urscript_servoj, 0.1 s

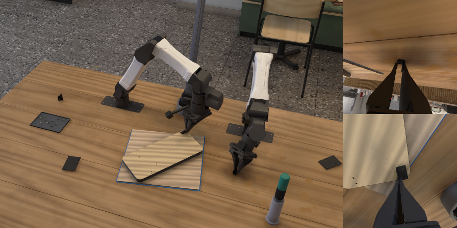R joints 77 30 84 69 89 -66, 179 51 46, -4 -4 -100, -60 -80 6, 1. L joints -9 -25 154 17 68 -29, 302 292 18, 57 -29 -77, 45 89 0, 13. Camera 1355 363 1150, -73 -24 -64, -32 95 1
servoj([1.3418, 0.5177, 1.4710, 1.2022, 1.5447, -1.1579]) # right
rq_move(250) # right
servoj([-0.1500, -0.4443, 2.6869, 0.3029, 1.1882, -0.5006]) # left
rq_move(212) # left

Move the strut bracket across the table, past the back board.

servoj([1.3418, 0.5273, 1.4686, 1.2053, 1.5448, -1.1579]) # right
rq_move(255) # right
rq_move(246) # left
